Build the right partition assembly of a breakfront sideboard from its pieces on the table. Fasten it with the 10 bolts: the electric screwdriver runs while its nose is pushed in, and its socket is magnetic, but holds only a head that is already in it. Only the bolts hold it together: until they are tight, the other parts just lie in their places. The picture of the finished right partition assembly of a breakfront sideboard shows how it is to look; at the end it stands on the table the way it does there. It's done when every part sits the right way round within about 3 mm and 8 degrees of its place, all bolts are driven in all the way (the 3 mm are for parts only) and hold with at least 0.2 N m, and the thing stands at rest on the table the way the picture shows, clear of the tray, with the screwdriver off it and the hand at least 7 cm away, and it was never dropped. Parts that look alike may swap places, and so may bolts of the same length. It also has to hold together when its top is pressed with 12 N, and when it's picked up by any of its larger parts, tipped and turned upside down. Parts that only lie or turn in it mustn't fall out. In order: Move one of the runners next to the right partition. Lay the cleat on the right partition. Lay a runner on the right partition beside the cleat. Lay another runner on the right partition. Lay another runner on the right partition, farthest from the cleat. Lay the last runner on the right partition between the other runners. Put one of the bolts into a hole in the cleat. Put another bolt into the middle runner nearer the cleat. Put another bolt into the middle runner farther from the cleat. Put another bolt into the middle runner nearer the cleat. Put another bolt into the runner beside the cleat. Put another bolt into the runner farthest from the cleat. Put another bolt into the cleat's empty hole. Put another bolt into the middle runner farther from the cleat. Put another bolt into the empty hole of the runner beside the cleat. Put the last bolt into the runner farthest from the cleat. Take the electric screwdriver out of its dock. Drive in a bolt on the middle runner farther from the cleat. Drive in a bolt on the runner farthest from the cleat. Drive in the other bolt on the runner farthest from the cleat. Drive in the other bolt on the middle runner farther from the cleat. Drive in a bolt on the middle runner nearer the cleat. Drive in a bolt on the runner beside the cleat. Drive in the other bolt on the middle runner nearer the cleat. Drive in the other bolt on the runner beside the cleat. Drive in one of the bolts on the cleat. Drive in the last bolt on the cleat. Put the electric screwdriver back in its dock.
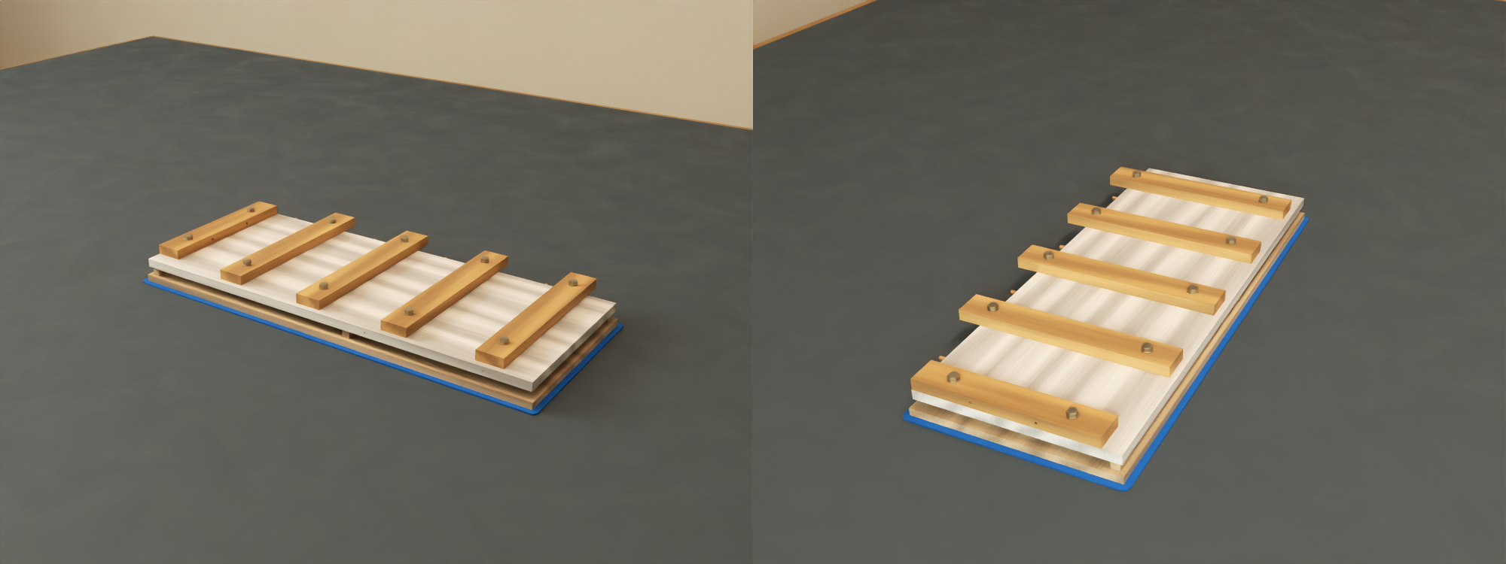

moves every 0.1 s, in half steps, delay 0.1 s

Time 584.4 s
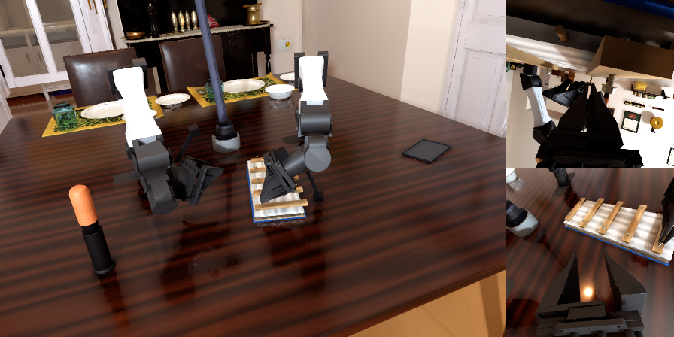C528 R467613472564548560567504426045 L495627449412548496506503400006

L499514501501502501500
hold
L499514501
L499514501501500501515
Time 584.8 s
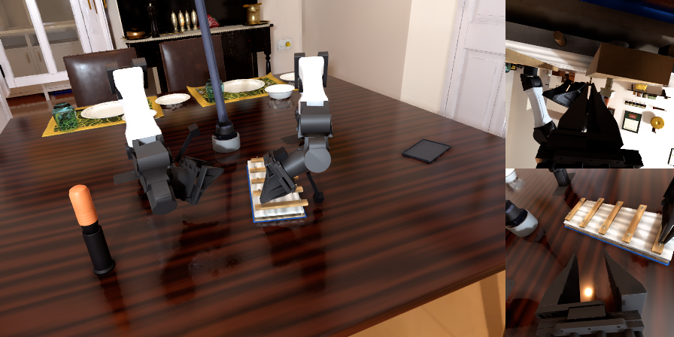C528 R467613472564548560567504426045 L495628449413548496506503400006

L499514501501500501508
R500500500500500500530
R494500498494500498500 L501486501501500501500
R490502494484500494500 L501452499496500502500
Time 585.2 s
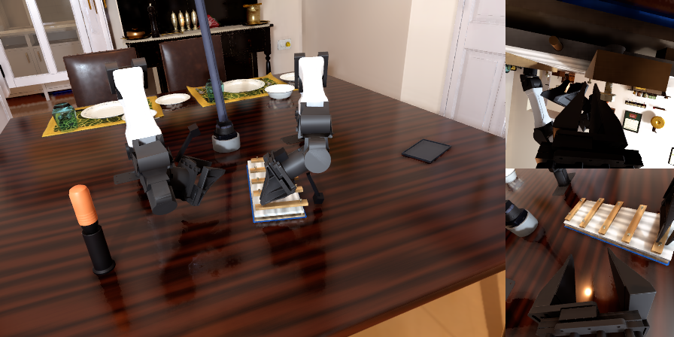C528 R467613472564548560567503426075 L496627449412548496506502400014

R482506490473500492500 L495434506494500498500
R478506486465502488500 L490432518494500489500
R472508480457502486500 L486436533486500474500
R470512476448502483500 L479446557475502462500
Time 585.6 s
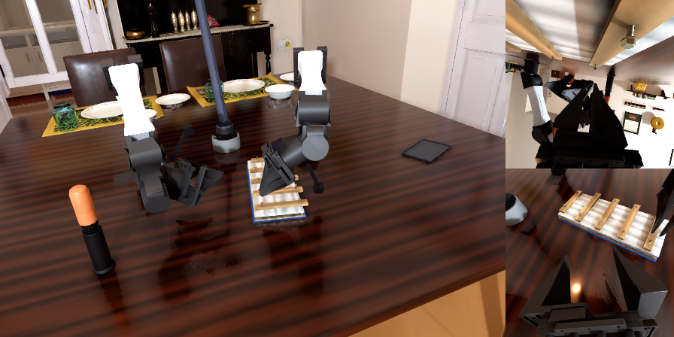C528 R464615469569554549565483426075 L494619452417555494506499400014

R467516471441502482500 L478466576469502454500
R463516467437502484500 L484488587468498448486
R461516463434502487500 L497508594470494444500
R459514461431504490500 L509518599468490442500
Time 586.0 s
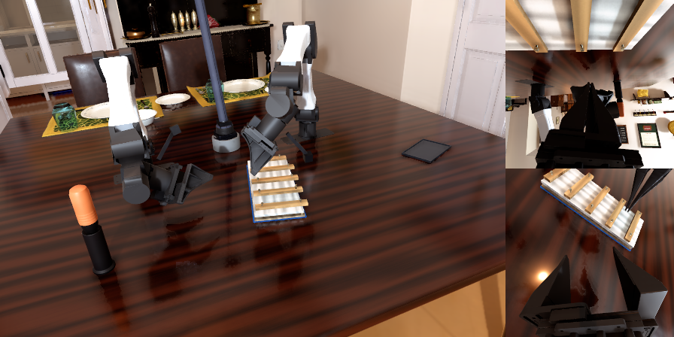C528 R457618463576561524560449439075 L490616468439577481501477403000

R458512460432504493500 L522520596464488444500
R456508456432504496500 L530518593461488447500
R456506453433504500500 L538512587460488454500
R453506453432506501500 L543508581458488460500
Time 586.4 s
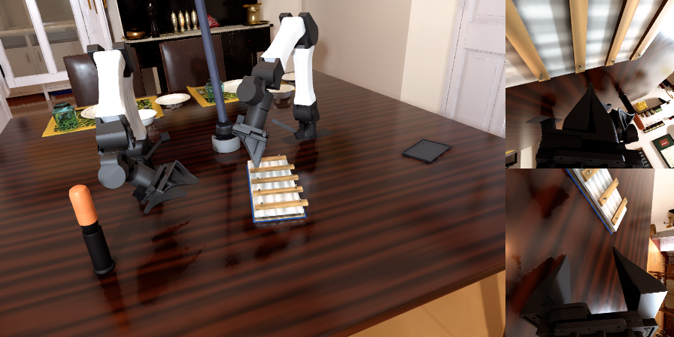C528 R450620454579562494557425466075 L495621486471586457495454411000

R452502452432508504500 L545506569460488467500
R450500451432508507500 L543510560464488474500
R446494450431508511500 L535522542475490483500
R443492450433510516500 L523540528485494490500
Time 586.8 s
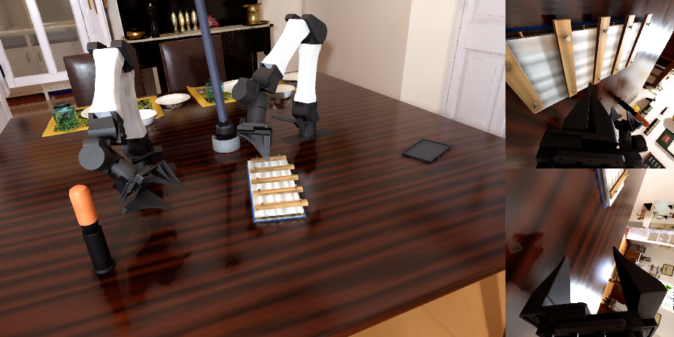C528 R440620444576555464559419500075 L503624498490577437490437423000

R440488453434510517500 L512540513494496495500
R438484453436510518500 L506532508
R435480453436512521500 L504524504
R432476456436514524500 L506522508503500497500
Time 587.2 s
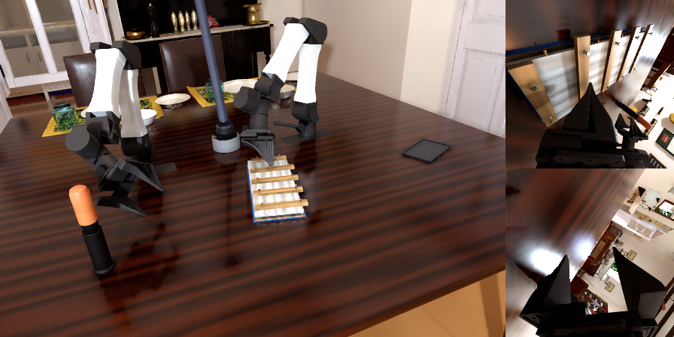C528 R429617435567542438568433528075 L504629499492576435490435425000

R431472460439516526500 L508524515507500495500
R427468462441516531500 L510528522512500495500
R426462466442516532500 L515540532518500492500
R425460474442518532500 L518550540524502491500
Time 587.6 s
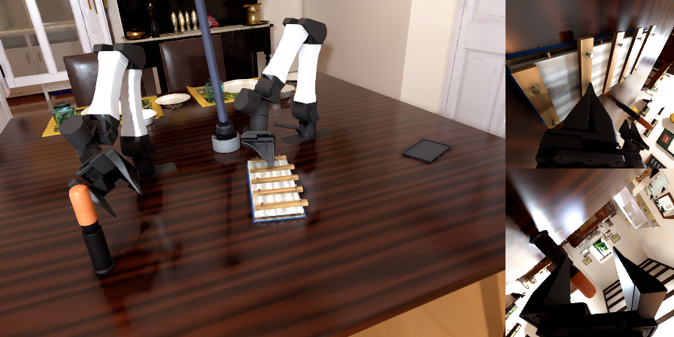C528 R415611427554524419582461543075 L504630499492576436489435425000

R426458478445520535500 L521552543525502490500
R428458476450522536500 L520552544
R453460453458518530500 L520552544
R487466427469510520500
